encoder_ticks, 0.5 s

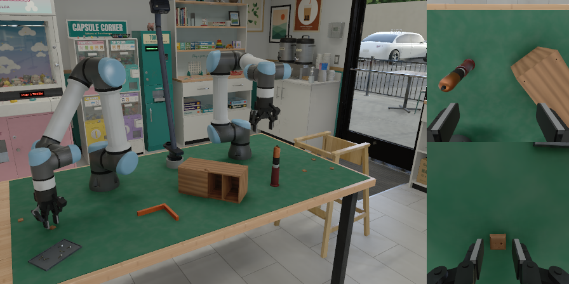R joints -63 5 137 142 90 -97, 348 -696 35, 0 0 -100, 55 -83 0, 34. L joints 8 -2 95 93 90 8, 517 220 326, 0 -1 -100, 0 -100 1, 85. Camera 1676 -737 758, -81 48 -32, 51 86 0
1327,2106,3611,3665,3069,947,34,2140,2030,3127,3109,3072,2140,85

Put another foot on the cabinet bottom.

1326,2112,3614,3676,3069,943,34,2140,2030,3127,3109,3072,2140,85
